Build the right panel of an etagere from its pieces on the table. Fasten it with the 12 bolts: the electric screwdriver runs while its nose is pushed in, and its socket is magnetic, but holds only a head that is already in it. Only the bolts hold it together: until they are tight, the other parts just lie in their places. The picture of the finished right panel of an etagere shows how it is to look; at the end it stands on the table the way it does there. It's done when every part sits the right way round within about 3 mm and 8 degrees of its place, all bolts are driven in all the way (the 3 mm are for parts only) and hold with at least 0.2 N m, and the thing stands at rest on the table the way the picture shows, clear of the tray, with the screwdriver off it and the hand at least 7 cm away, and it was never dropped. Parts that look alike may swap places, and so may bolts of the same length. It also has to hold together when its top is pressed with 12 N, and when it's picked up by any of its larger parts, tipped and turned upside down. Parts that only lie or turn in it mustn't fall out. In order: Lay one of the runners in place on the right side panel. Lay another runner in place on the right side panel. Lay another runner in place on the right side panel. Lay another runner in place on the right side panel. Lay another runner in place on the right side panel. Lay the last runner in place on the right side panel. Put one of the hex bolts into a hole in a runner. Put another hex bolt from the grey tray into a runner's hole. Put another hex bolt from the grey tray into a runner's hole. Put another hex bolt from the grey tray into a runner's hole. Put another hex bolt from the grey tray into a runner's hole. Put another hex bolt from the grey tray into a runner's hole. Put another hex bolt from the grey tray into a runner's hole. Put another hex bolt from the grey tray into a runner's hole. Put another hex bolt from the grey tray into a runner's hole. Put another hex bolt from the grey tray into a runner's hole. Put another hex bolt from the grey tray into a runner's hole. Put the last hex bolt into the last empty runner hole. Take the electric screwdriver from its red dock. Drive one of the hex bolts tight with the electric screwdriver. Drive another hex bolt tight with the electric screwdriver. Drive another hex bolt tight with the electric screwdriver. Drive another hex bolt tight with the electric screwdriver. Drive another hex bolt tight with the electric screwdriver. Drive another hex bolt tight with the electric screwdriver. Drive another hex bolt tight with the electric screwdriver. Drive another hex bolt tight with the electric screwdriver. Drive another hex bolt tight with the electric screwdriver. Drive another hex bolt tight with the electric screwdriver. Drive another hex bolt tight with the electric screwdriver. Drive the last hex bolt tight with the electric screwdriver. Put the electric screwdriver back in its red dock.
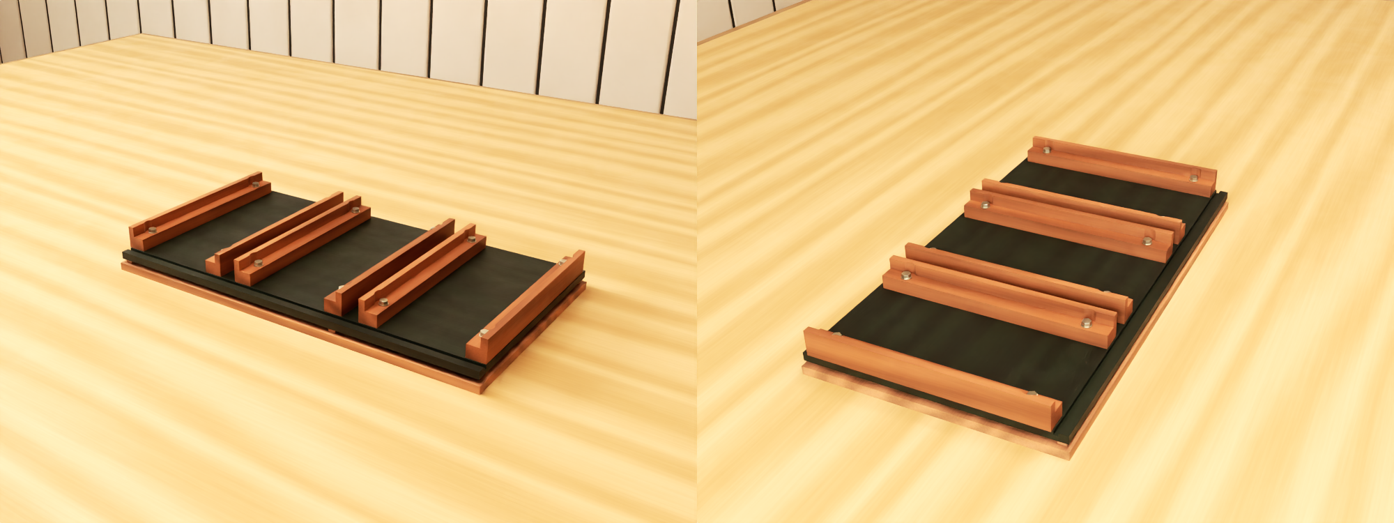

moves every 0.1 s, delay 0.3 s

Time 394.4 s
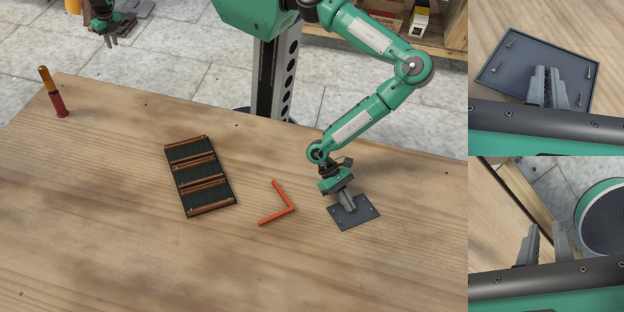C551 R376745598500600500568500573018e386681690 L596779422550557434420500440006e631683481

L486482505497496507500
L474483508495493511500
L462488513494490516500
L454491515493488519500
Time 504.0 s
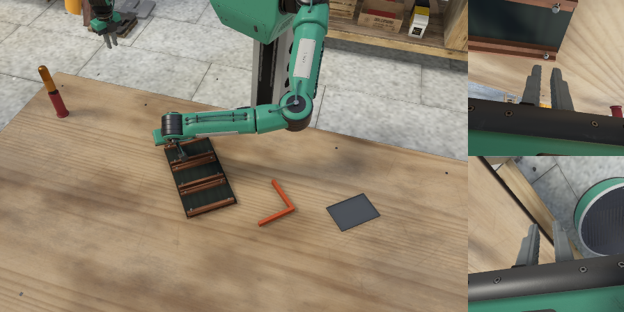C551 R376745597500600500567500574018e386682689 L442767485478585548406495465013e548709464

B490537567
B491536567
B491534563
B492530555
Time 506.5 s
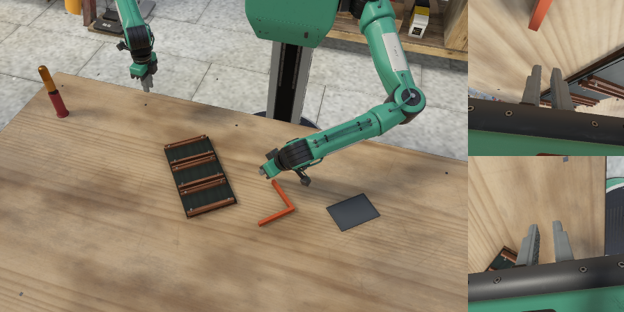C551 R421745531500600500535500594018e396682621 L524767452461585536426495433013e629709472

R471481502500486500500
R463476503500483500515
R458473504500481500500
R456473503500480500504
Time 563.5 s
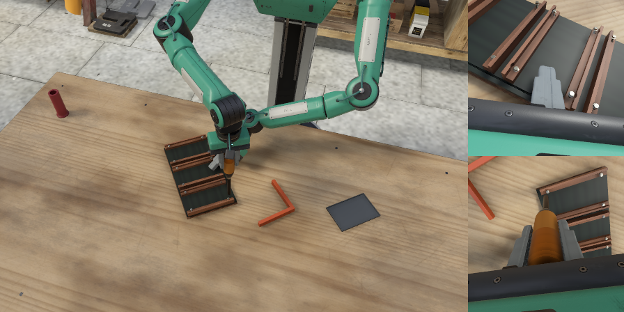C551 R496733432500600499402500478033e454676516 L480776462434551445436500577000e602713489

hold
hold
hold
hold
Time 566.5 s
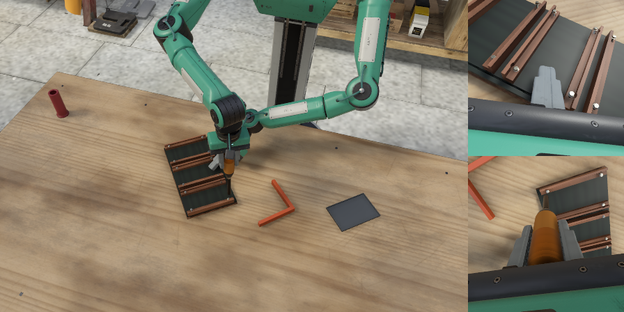C551 R496733432500600499402500478033e454676516 L480776462434551445436500577000e602713489

R498503494
R499503497
R500503499
R500502500
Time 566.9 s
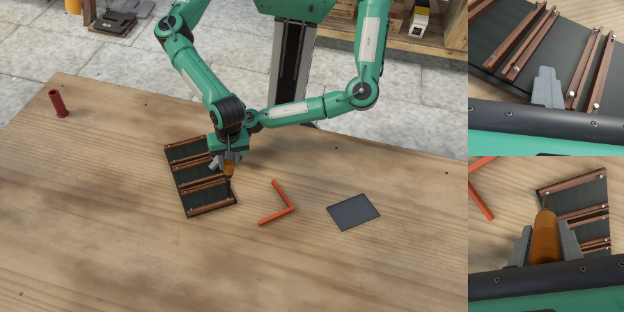C551 R495733431500600500402500478033e455676515 L480776462434551445436500577000e602713489

R500502501
R500502502
R500502502
R500502501
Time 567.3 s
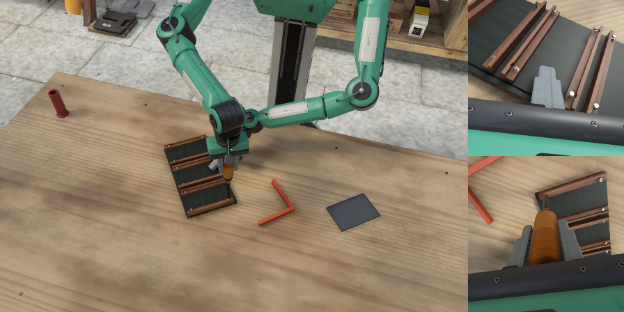C551 R495735430500600500402500478033e456677515 L480776462434551445436500577000e602713489

R501503501
R501504501
R501505500
R501506500
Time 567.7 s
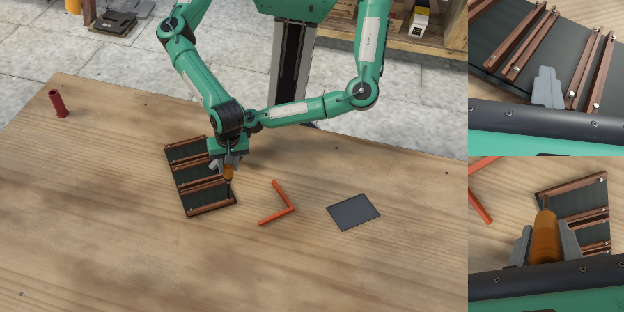C551 R495736430500600499402500478033e456677515 L480776462434551445436500577000e602713489

R501506500
hold
R500505502
R499506504
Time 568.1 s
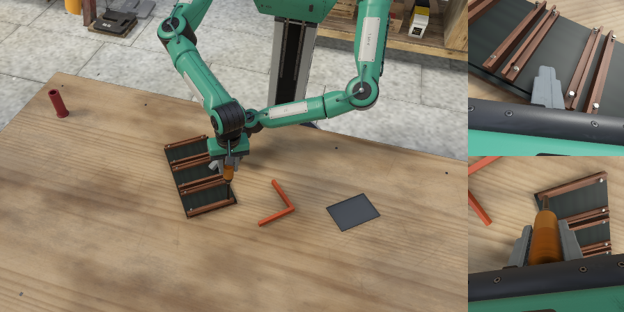C551 R495737430499600499402499478033e457677515 L480776462434551445436500577000e602713489

hold
hold
hold
hold
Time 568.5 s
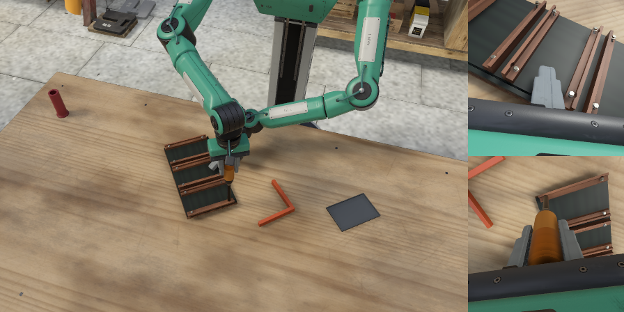C551 R496737429500600497402499478033e456678515 L480776462434551445436500577000e602713489

hold
hold
R500504503
R500502503
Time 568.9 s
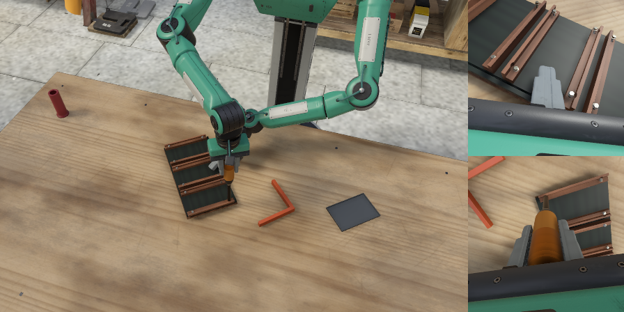C551 R495737429500600497402499478033e456678515 L480776462434551445436500577000e602713489

R500499503
R499495503
R499491503
R500488503
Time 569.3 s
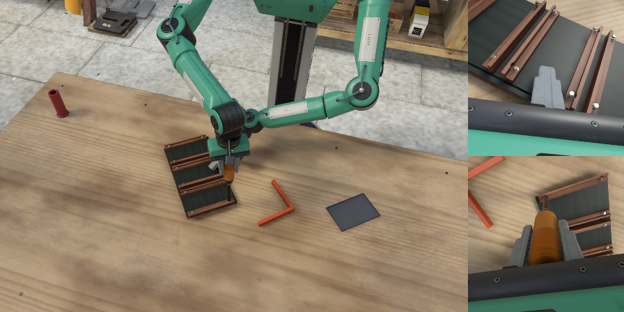C551 R496737429500600497402499478033e456678515 L480776462434551445436500577000e602713489

R501487503
R500492505
R500496506
hold
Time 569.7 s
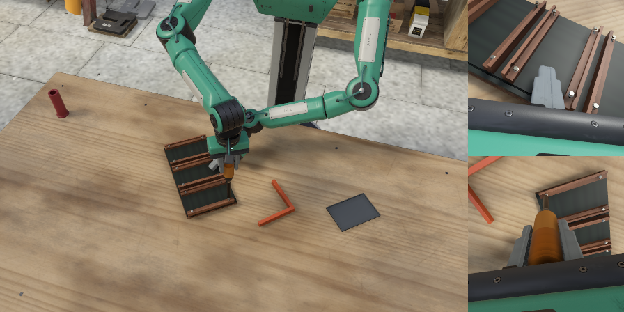C551 R495734430500600500402500478033e456676515 L480776462434551445436500577000e602713489

hold
hold
hold
hold
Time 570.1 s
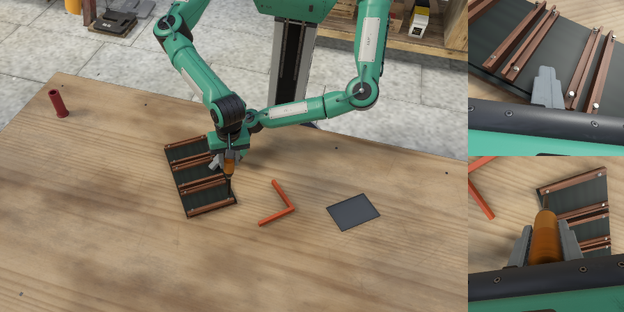C551 R496732432500600499402500478033e454676516 L480776462434551445436500577000e602713489

hold
hold
R500499501
hold
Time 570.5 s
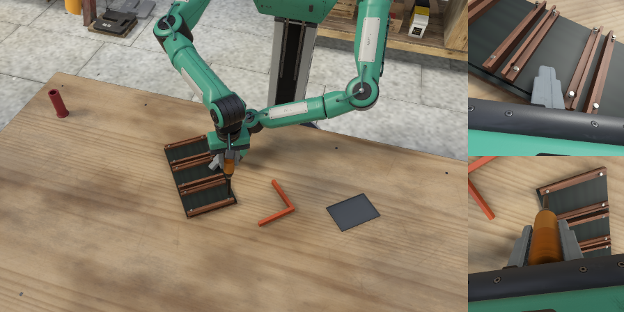C551 R496732432500600500402500478033e454676516 L480776462434551445436500577000e602713489

hold
hold
hold
hold
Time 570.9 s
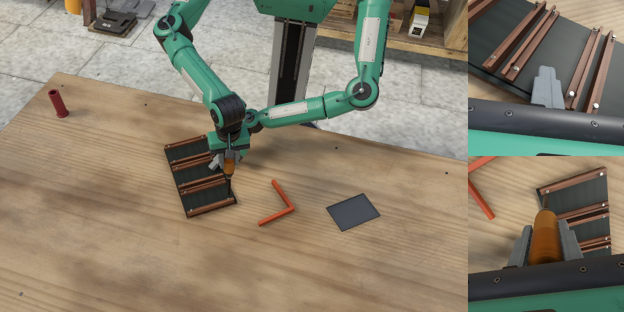C551 R496732432500600499402500478033e454676516 L480776462434551445436500577000e602713489

hold
hold
hold
hold
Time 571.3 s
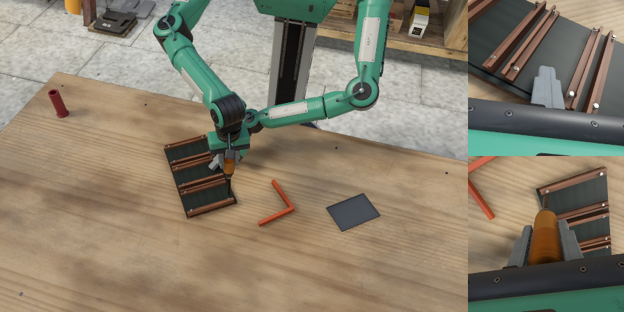C551 R496732432500600499402500478033e454676516 L480776462434551445436500577000e602713489

hold
hold
hold
hold
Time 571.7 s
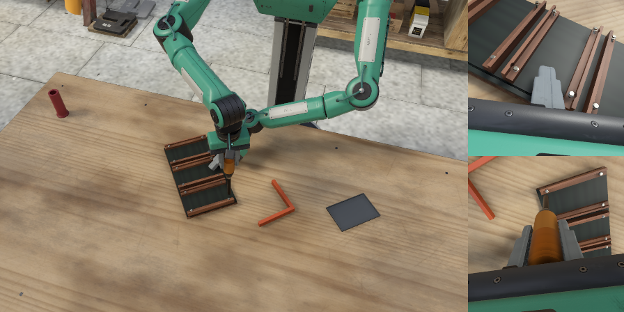C551 R496732432500600499402500478033e454676516 L480776462434551445436500577000e602713489

hold
hold
hold
hold
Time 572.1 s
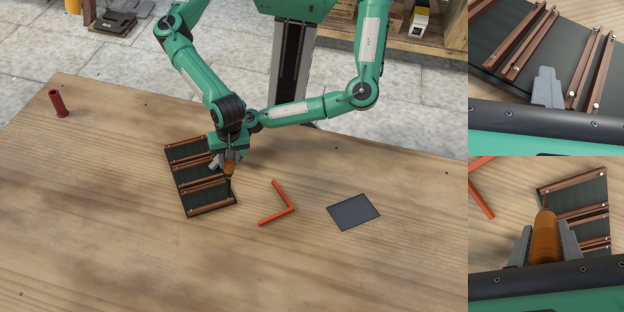C551 R496732432500600499402500478033e454676516 L480776462434551445436500577000e602713489

hold
hold
hold
hold
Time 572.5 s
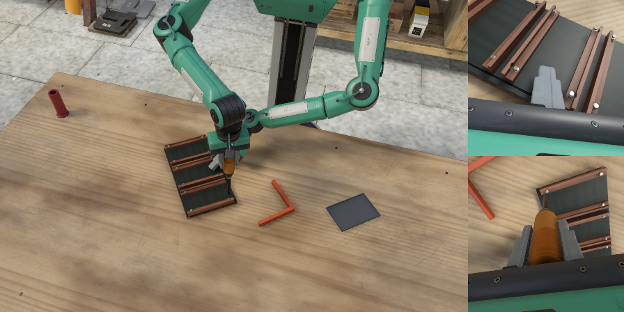C551 R496732432500600499402500478033e454676516 L480776462434551445436500577000e602713489

hold
hold
hold
hold
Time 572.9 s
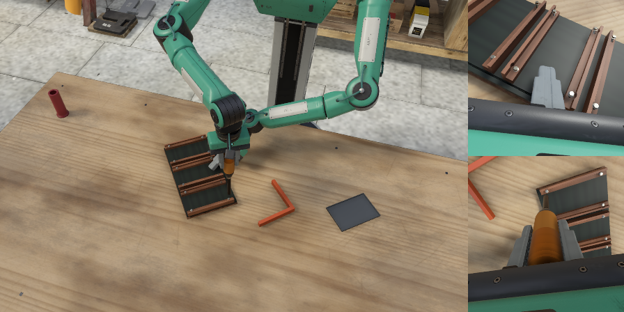C551 R496732432500600499402500478033e454676516 L480776462434551445436500577000e602713489

hold
hold
R499499499
R498501495
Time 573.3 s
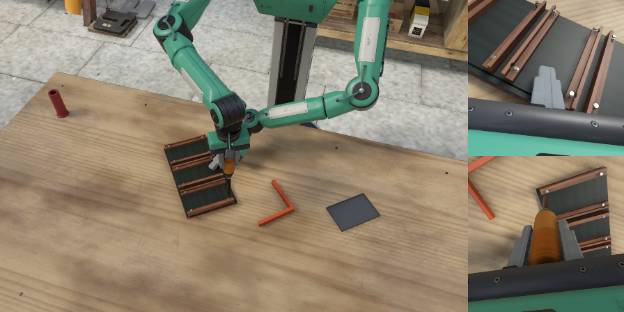C551 R496732432500600499402500478033e454676516 L480776462434551445436500577000e602713489

R498503493
R499505495
R500504498
R500503500
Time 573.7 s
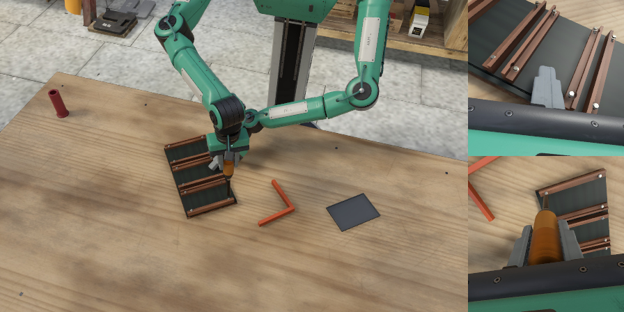C551 R495733430500600500402500478033e454676515 L480776462434551445436500577000e602713489

R500502501
R500503501
R500502502
R501501502
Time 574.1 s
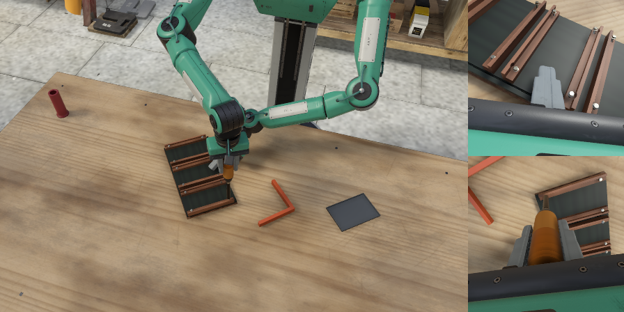C551 R495735429500600500402500478033e456676515 L480776462434551445436500577000e602713489

hold
R500500501
hold
hold
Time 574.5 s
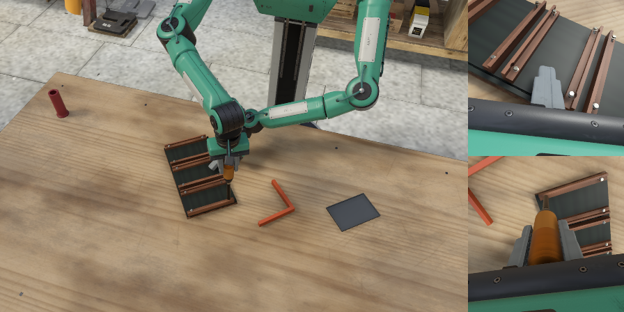C551 R495736430500600499402500478033e456677515 L480776462434551445436500577000e602713489

hold
hold
hold
R501500500
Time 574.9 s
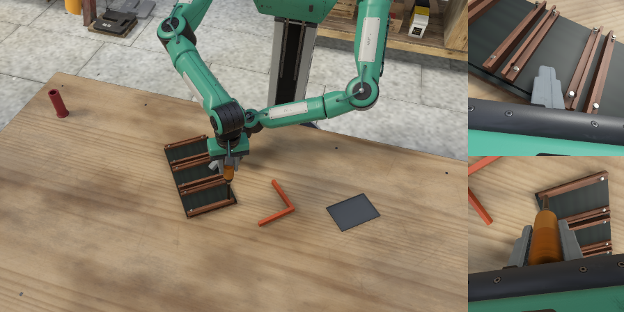C551 R495736430500600500402500478033e456677515 L480776462434551445436500577000e602713489

hold
R501502500
R500503500
R500504500
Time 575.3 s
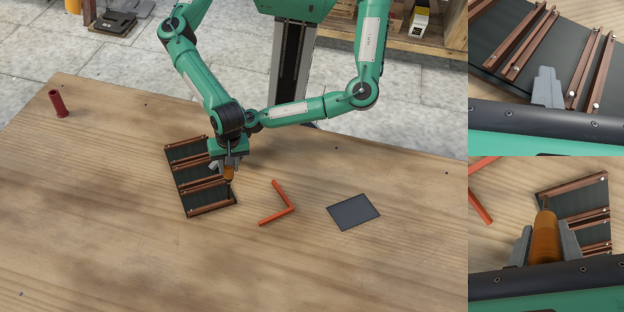C551 R495736430500600500402500478033e456677515 L480776462434551445436500577000e602713489

R500505500
hold
R500505501
hold
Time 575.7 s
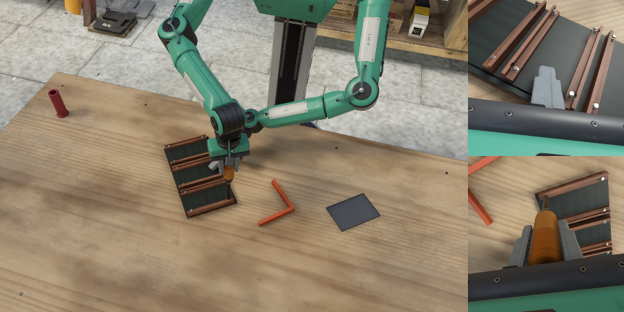C551 R495737430500600500402500478033e457677515 L480776462434551445436500577000e602713489

R500505500
hold
hold
hold
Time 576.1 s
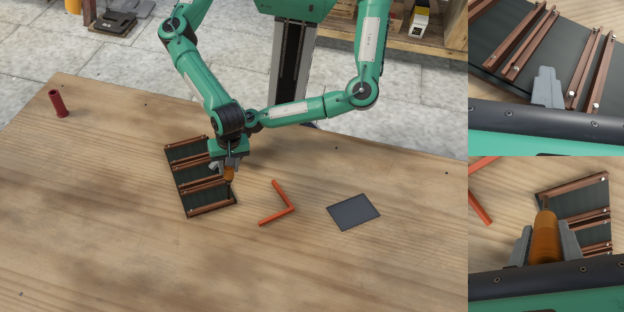C551 R495737430500600500402500478033e457677515 L480776462434551445436500577000e602713489

hold
hold
hold
hold
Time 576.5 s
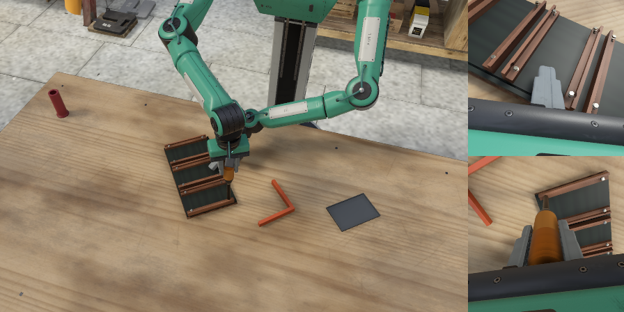C551 R495737430500600500402500478033e457677515 L480776462434551445436500577000e602713489

hold
R500505500
hold
R501505500
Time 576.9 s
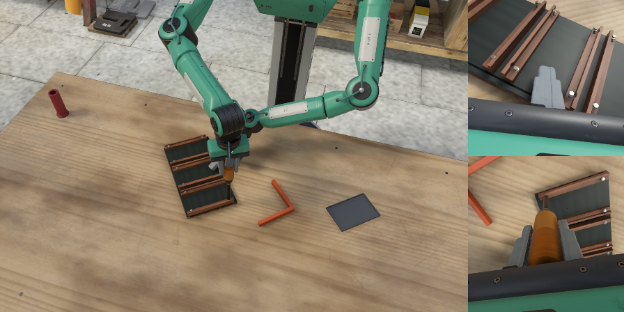C551 R495738430500600500402500478033e457677515 L480776462434551445436500577000e602713489

R501505501
hold
R500505501
hold
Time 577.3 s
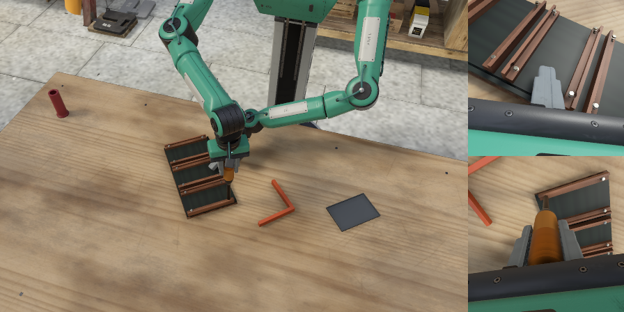C551 R495738430500600500402500478033e458677514 L480776462434551445436500577000e602713489

R500505501
hold
hold
R500505500
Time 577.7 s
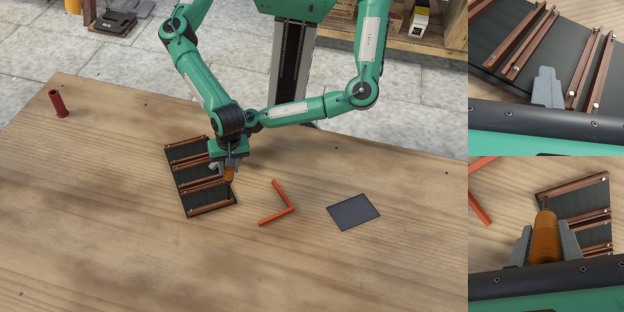C551 R495738430500600500402500478033e457678515 L480776462434551445436500577000e602713489

hold
R500505500
hold
R500505501
